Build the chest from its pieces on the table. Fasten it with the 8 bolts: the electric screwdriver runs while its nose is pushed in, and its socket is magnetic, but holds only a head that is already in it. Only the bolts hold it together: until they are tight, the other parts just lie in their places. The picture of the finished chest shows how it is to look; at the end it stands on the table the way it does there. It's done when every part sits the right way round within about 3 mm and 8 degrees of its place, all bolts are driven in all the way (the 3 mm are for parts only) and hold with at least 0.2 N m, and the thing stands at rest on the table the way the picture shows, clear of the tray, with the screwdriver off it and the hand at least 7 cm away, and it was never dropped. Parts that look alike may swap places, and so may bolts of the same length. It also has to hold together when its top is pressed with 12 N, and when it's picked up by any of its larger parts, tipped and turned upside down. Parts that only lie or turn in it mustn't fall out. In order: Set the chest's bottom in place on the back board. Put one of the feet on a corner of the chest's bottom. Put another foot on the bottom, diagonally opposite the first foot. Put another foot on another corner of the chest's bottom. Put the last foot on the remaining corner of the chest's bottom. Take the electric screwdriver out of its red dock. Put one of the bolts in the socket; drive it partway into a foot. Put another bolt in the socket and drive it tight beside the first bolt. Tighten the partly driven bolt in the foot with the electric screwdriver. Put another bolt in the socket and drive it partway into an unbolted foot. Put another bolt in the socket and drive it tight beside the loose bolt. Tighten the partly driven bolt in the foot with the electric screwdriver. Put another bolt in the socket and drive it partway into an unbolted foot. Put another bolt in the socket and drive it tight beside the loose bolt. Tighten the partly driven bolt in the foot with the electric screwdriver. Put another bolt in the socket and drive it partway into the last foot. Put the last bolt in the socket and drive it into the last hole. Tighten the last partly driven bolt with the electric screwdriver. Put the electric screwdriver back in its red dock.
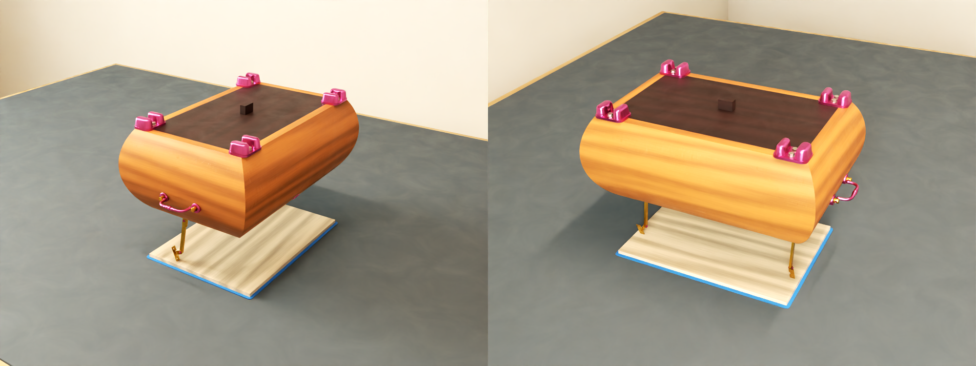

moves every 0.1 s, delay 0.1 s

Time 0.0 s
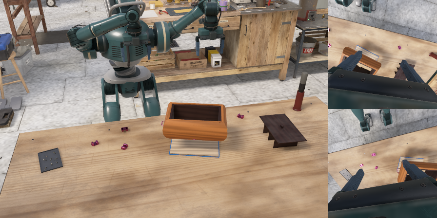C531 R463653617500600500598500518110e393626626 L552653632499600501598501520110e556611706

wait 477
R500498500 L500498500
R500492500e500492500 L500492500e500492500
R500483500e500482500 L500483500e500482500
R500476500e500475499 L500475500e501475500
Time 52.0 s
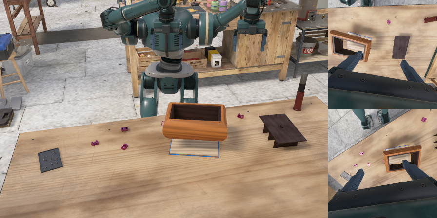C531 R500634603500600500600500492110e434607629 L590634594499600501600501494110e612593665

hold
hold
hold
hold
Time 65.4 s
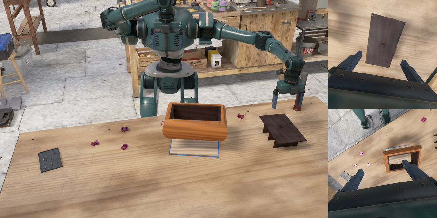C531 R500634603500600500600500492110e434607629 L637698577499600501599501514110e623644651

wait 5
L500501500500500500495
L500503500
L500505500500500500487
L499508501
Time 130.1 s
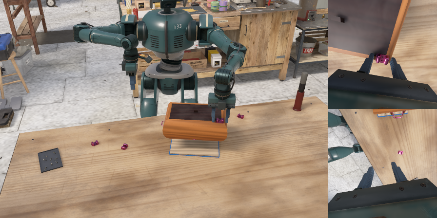C531 R458678597500600499499499400051e396625639 L556698548499600502599501489048e582647618

L501489499
L501482499
L500477499
L500478500500500500505
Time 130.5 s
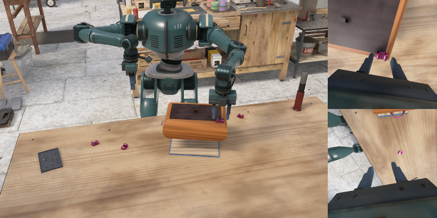C531 R458678597499600499499499400051e396625639 L556692548499600502599501489048e582645618

L499483501
L499491501500500500497
hold
hold
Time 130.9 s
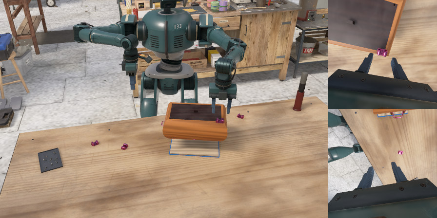C531 R458678597499600499499499400051e396625639 L556686548499600502599501489050e581642617

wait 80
R500501500
R496505498500503500500 L500498505
R491510496500506500500 L501496511
R483518492500510500500 L502492520
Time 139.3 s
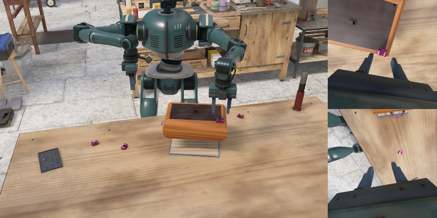C531 R458679596499600499498499400051e396626640 L556686548499600502599501489050e582642618

R477525488500514500500 L503488527
R471532486500517500500 L502488524499500500500
R469534486500519500500 L501492517
R467536486500520500500 L500496509
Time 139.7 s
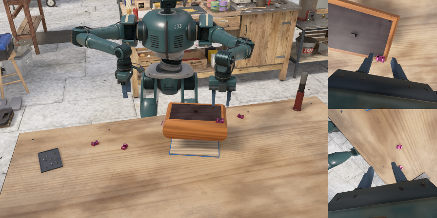C531 R448689592499600499479499402051e392631642 L557681558499600501599501489050e592643622

R466535484500520500500 L500498505
R467535483500519500500 L500499503e502496501
R468536484500519500500
R468537485500520501500
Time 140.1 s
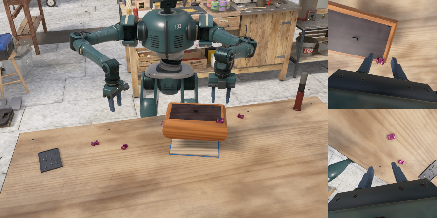C531 R434704585500600500452500412051e388638644 L557680561499600501599501489050e595642623

R468536487500520501500e499512501 L500500500
R469535487499520500500
R469535485499519500500
R470534485500518500500
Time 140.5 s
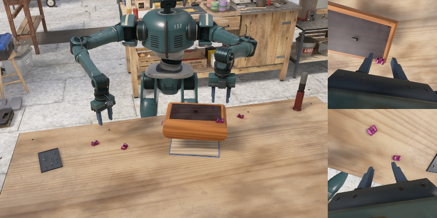C531 R421719580499600501429500430051e388644644 L557680561499600501599501489050e595641623

R472531487500517500500 L500500500
R479523491499513501500
R486514494499508501500
R492507496499505500500
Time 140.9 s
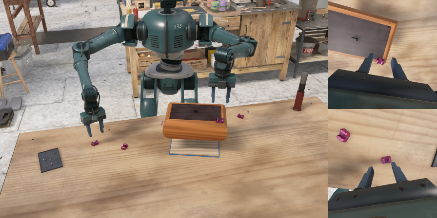C531 R409732575499600501414500449051e390651642 L557680561499600501599501489050e595641624

R496504498
R498502499500501500500
hold
R499500500
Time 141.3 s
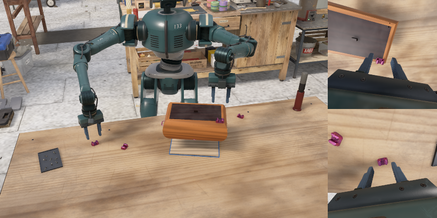C531 R407734574499600500412500453051e391653642 L557680561499600501599501489050e595641624

hold
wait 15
R500502500
R501507500
R501512500
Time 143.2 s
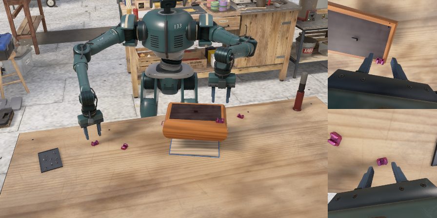C531 R406734574499600501412500453051e391653642 L557680561499600501599501489050e595641624

R501518500500501500500
R501520501
R500517500
R499512500
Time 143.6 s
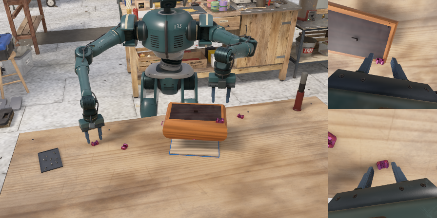C531 R407741574499600501411500454051e393656641 L557680561499600501599501489050e595641624

R500508500
R500506500
R500504500
hold
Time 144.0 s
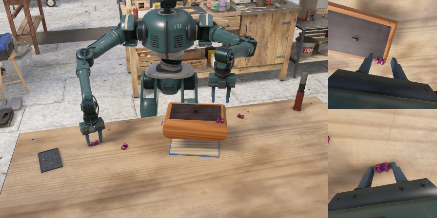C531 R407745574499600501411500454051e394659640 L557680561499600501599501489050e595641624

hold
R500501501500500500460
R500501501500500500460
R499501500500500500460
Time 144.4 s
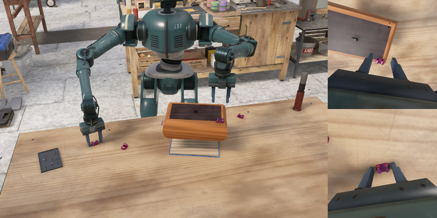C531 R407745574499600500411500454045e394659640 L557680561499600501599501489050e595641624

R499501500500500500460
hold
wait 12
R500499500
R500492500
